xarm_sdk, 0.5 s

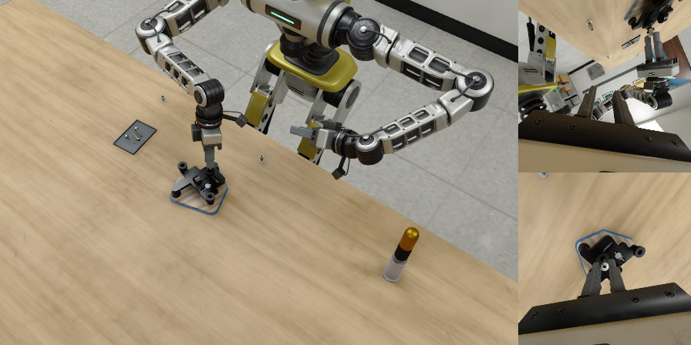R 474 33 99, 22 13 -97, 62 75 24, 15. L 299 199 183, 0 -94 -34, 77 -22 60, 29. Base. Camera 1108 647 1228, -49 -34 -80, -60 80 2
right.set_servo_cartesian([474.4, 33.5, 99.5, 165.8, 5.0, 139.3])
right.set_gripper_position(118)
left.set_servo_cartesian([299.4, 198.6, 182.5, 119.6, 45.9, 22.3])
left.set_gripper_position(227)
base.move(0.0, 0.0, 0.0)

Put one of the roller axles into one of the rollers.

right.set_servo_cartesian([476.3, 34.0, 89.8, 165.9, 5.0, 139.3])
right.set_gripper_position(72)
left.set_servo_cartesian([299.4, 198.6, 182.5, 119.5, 46.0, 22.1])
base.move(0.0, -0.1, 0.0)
